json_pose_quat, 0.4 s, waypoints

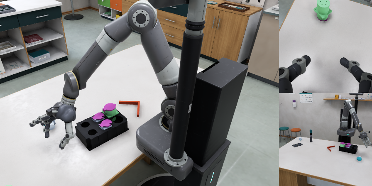R 409 412 145, -2 53 -84, 98 17 8, 75, tips 0 -50 176, 30 124 157, 0 48 178, -30 124 157. Base. Camera -377 686 915, 57 -59 -57, -71 -70 1
{"arm": {"position": [0.409, 0.412, 0.145], "rotation": [0.186, -0.608, -0.743, -0.207], "gripper": 0.075, "thumb": [0.000, -0.050, 0.176], "index": [0.030, 0.124, 0.157], "middle": [0.000, 0.048, 0.178], "ring": [-0.030, 0.124, 0.157]}, "base": [0.000, 0.000, 0.000]}

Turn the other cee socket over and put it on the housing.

{"arm": {"position": [0.400, 0.510, 0.140], "rotation": [0.291, -0.472, -0.800, -0.231], "thumb": [0.000, -0.051, 0.176], "ring": [-0.030, 0.124, 0.158]}, "base": [0.000, 0.000, 0.001]}
